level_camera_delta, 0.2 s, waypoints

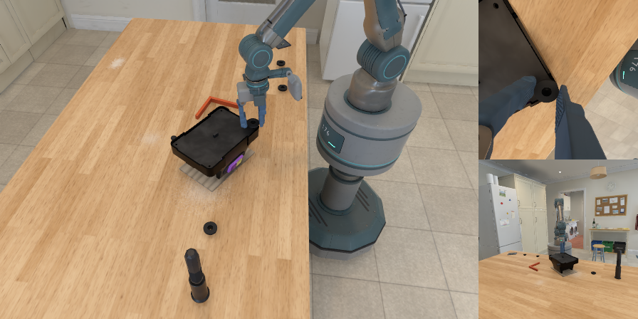R 66 712 805, 9 100 1, 99 -9 10, 40. Base. Camera 858, 0 74 67, 100 0 0

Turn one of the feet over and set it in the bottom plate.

R502503499500500500496
